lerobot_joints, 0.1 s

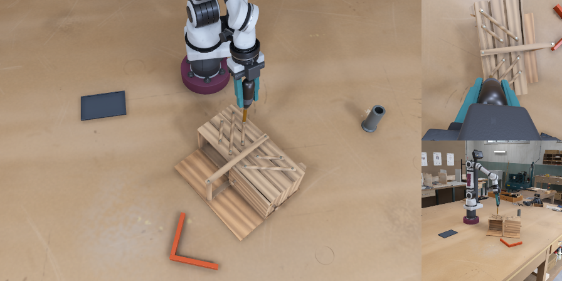R joints -14 -7 125 -14 59 -23, 296 79 251, 19 7 -98, 35 -94 0, 33. Camera 879 -82 1090, -49 5 -87, 13 99 -1
{"j1.pos": -14.0, "j2.pos": -7.1, "j3.pos": 124.7, "j4.pos": -14.3, "j5.pos": 58.6, "j6.pos": -23.4, "grip.pos": 42}

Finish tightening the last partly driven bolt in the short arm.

{"j1.pos": -14.0, "j2.pos": -7.0, "j3.pos": 124.9, "j4.pos": -14.1, "j5.pos": 58.2, "j6.pos": -23.3, "grip.pos": 29}
